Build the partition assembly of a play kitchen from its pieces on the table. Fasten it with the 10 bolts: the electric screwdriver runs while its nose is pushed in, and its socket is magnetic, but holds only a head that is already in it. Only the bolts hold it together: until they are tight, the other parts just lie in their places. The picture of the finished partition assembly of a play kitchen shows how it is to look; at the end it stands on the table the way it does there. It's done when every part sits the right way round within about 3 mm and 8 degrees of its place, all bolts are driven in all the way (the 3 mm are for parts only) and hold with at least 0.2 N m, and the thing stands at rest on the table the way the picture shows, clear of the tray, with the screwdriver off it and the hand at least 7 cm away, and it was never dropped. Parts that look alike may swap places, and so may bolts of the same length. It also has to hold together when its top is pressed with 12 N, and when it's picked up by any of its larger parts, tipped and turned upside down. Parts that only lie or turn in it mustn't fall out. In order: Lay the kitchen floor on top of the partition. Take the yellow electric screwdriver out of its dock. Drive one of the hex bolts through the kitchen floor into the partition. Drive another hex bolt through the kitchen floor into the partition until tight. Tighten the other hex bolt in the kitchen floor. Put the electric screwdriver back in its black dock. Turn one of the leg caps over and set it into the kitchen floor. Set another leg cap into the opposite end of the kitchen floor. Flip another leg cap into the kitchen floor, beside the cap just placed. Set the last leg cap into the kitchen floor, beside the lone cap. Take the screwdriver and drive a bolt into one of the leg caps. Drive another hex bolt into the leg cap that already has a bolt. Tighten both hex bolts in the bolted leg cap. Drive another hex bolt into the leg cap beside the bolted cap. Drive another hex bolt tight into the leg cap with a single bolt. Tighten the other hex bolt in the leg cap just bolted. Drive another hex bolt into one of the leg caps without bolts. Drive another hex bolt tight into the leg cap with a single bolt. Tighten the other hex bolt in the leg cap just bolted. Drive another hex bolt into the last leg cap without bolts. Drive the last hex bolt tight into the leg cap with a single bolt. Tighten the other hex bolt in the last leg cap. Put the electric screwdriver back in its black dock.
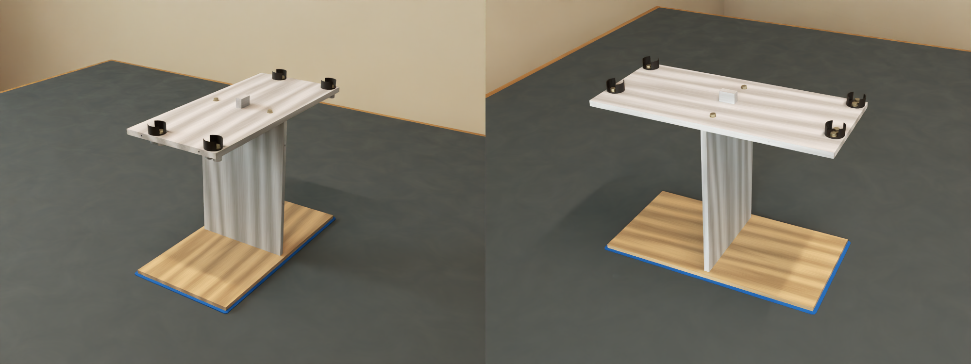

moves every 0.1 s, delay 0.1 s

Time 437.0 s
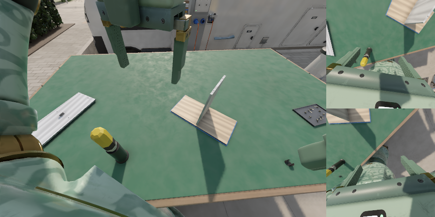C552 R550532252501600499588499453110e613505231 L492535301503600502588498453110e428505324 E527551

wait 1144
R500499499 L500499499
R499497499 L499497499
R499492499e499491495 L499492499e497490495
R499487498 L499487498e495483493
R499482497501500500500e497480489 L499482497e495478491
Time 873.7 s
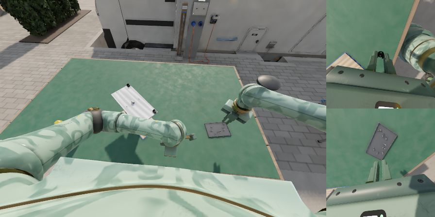C557 R582639317501600498563498423009e624563265 L506640287503600498477499403019e433588300 E505557

R492543500501528500500 L477465523500528501500
R493537500501523500500 L475467525500528501500
R494530500501517500500 L474469527500528500500
R496519500501510500500 L472472527500527500500e471482503
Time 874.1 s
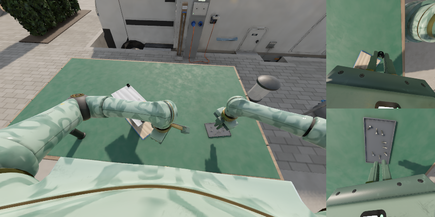C557 R580655317500600498534498406009e620570266 L498628296502600498445499417019e426580305 E505557

R499510501 L469474527500527501500
L467478531500527501500
L467481534500528500500
L467485535500528500500e474495492
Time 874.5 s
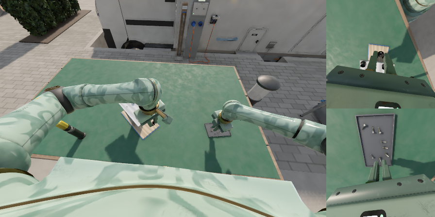C557 R579661317500600499526499403009e618573267 L483616310501600497414499449019e410572305 E505557

L466487533500527501500
L465489533500527501500
L465489534500528500500
L465491533500528500500
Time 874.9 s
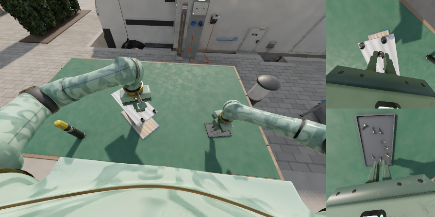C557 R579660317500600499526499403009e618573267 L469610324499600497401498487019e401570301 E505557

L466493533501527500500e489503491
L465494534501527500500
L464495535501528501500
L464497536501528501500
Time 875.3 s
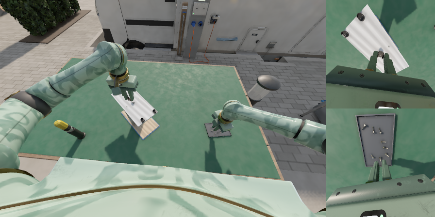C557 R579660317500600499526499403009e618573267 L454607338498600497404499526019e397571298 E505557

L465500537501527500500
L466502535501526500500
L468504531501525500500e505504501
L473506524501520501500
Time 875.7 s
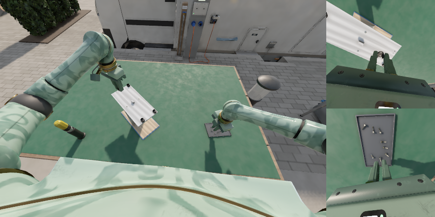C557 R579660317500600499526499403009e618573267 L441607351497600498418499557019e398572297 E505557

L480508517501514501500
R500500499 L489509509501508501500
L496507503501504500500
hold
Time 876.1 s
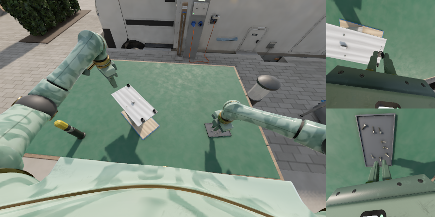C557 R579660317500600499526499403009e618573267 L432611359496600499433498574019e400575297 E505557

L501501499
hold
hold
hold
hold
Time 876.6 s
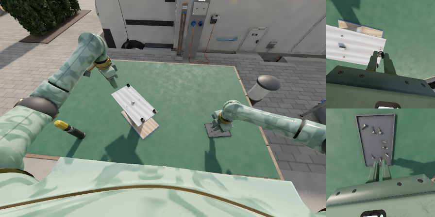C557 R579660317500600499526499403009e618573267 L432611359497600499434498575019e400575297 E505557

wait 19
L499502499
L499505499
L499509499
L500513499
L499515498
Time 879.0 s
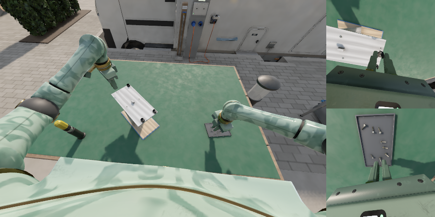C557 R579660317500600499526499403009e618573267 L432614359497600499434498575019e401577296 E505557

L499515498
L500512498
L501508499
L501505500
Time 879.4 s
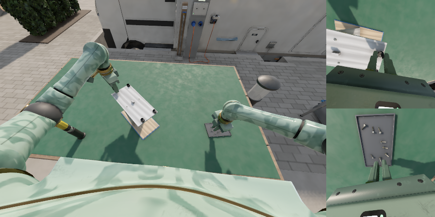C557 R579660317500600499526499403009e618573267 L432620358497600499434498575019e402580294 E505557

L501504500
L500503500
L500502500
hold
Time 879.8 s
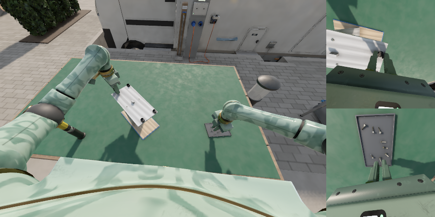C557 R579660317500600499526499403009e618573267 L432622358497600499434498575019e402581294 E505557

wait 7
L500501500
hold
L500502500
hold
hold
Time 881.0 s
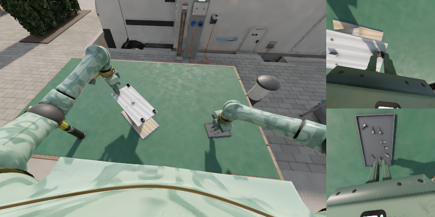C557 R579660317500600499526499403009e618573267 L432622359497600499434498575019e402581294 E505557

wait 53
R499501500500500500503
R498504500500500500503
R496507500500500500496 L500502500500500500515
R494512498 L500502500500500500509
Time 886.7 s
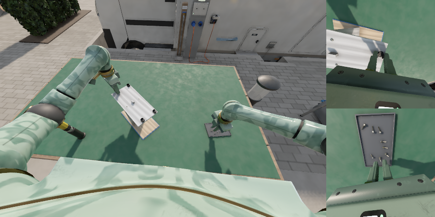C557 R578662317500600499526499403012e617574267 L432622359497600499434498575021e402581294 E505557

R493515497 L500500500
R494515497 L499498500
R496512498 L499496500
R498508500 L499492500
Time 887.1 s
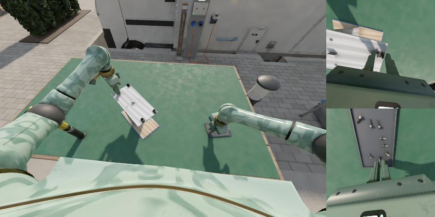C557 R576667316500600499526499403007e615577268 L432622359497600499434498575028e403581294 E505557

R500505501 L499487499500499500500
R501503500 L498483497500496501500
L496483495500491500534
L491487492500483500500
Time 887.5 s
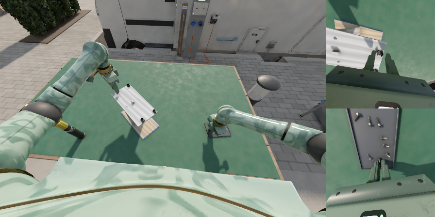C557 R575670316500600499526499403007e614579268 L431617358496600500431497572030e399578295 E505557

R500500500 L487492489500477500500e485494492
L483496486500472500500
L481498485499469500500
L481499485499467500500
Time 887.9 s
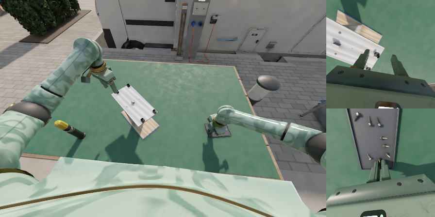C557 R576670317500600499526499403007e614579268 L425614353497600499410497544062e392575290 E505557

L482500486500467500500
L483501485500468500500
L483500485500468500500
L483500486500468499500
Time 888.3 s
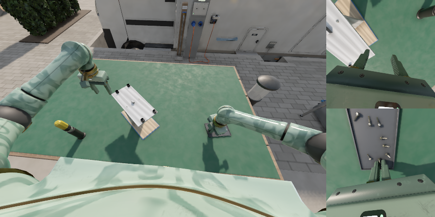C557 R576670317500600499526499403007e614579268 L418614347498600497400498497062e383571284 E505557

L482500486500468499500
L481499485499467500500e484492484
L480499484499467500500
L481499485500468500500
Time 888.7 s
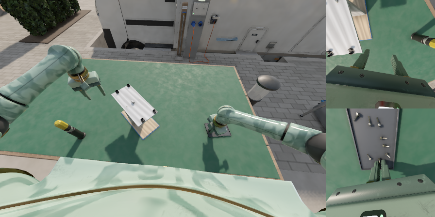C557 R576670316500600499526499403007e614579268 L411614342500600497410498457062e378568279 E505557

L482500486500468500500
L482500486499468500500
L481500486499468500500
L481499486500468500500
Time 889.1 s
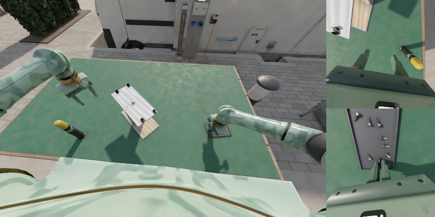C557 R576670316500600499526499403007e614579268 L403614336501600497439499421062e372562271 E505557

L482499485500467500500
L483499485500468500500
L483500485500468500500
L482500486500468500500
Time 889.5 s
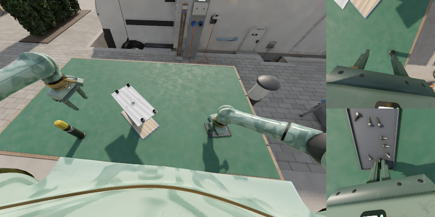C557 R576670316500600499526499403007e614579268 L395614329502600499488499401062e365553262 E505557

L482500486500468500500
L483500485499468500500
L486500486499471499500
L492499492500483499500
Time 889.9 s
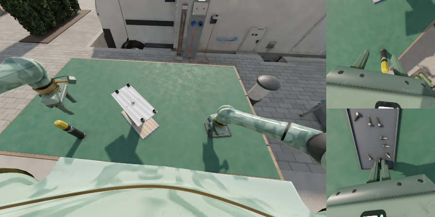C557 R576670316500600499526499403007e614579268 L388614323503600500534499406062e363544256 E505557

hold
hold
hold
hold
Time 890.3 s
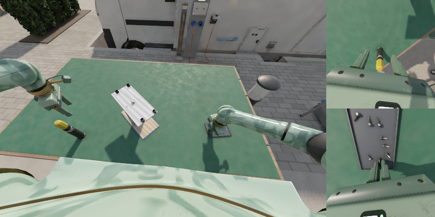C557 R576670316500600499526499403007e614579268 L386614322504600500543499410062e362542255 E505557

hold
L498499498500496500500
L491499492500484500500
L483500486500473500500
L480500484500468500500
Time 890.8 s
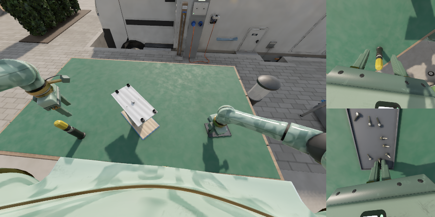C557 R576670316500600499526499403007e614579268 L384614320504600501556499417062e362537253 E505557

L480500485500468500500
L481500486500468500500
L482500488500468500500
L483500488500469500500
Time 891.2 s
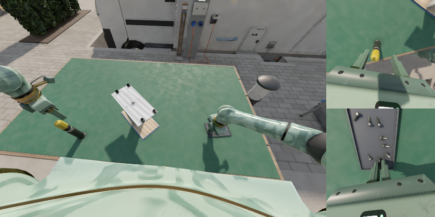C557 R576670316500600499526499403007e614579268 L376614314503600503588499452062e362528249 E505557

L485502488500473500500
L488504491500479500500
L492507493499486500500
L496507496500493500500
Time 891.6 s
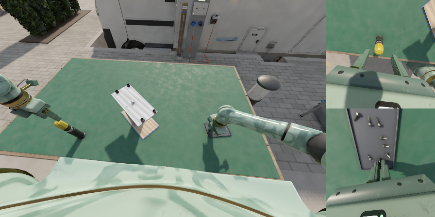C557 R576670316500600499526499403007e614579268 L371615310502600504599499483062e362524247 E505557

L499507498500498500500
hold
hold
hold
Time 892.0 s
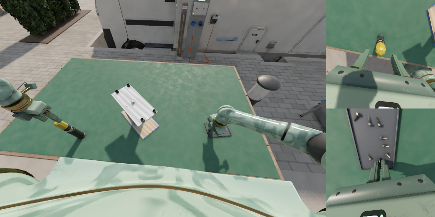C557 R576670316500600499526499403007e614579268 L370618309502600503599498490062e362525247 E505557

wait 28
L500501500500500500486
R501500500 L500504500
R501500501500500500503 L500509499
R501500501500500500503 L500514499500499500500
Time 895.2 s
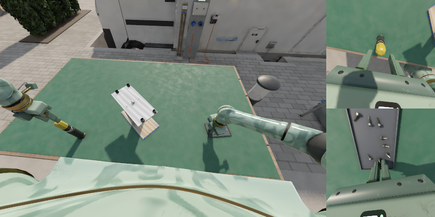C557 R576670316500600499526499403007e614579268 L370618309502600503599498489048e362525248 E505557

R500499500500500500490 L500518500
L500521500
L501524500
L501526499
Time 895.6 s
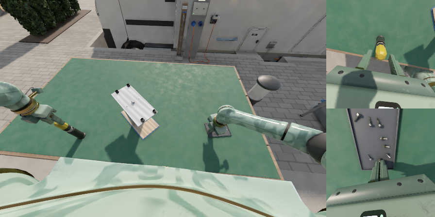C557 R576670317500600499526499403002e614579268 L370626309502600503600498490048e362530249 E505557

L501525499
L501523499
L501519500
L500514500
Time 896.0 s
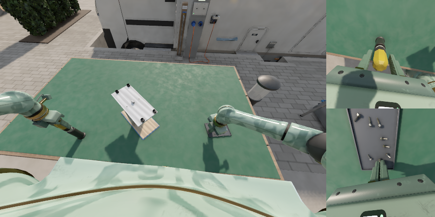C557 R576670317500600499526499403002e614579268 L370637309502600503600498490048e362539252 E505557

L500508500
hold
hold
hold
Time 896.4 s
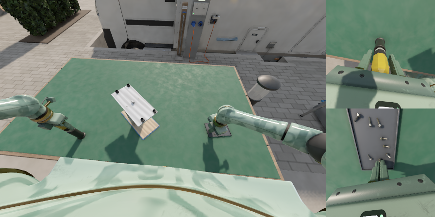C557 R576670317500600499526499403002e614579268 L370640309502600503600498490048e362541252 E505557

L500499500500500500460
L500499500500500500460
L500500500500500500463
hold
hold
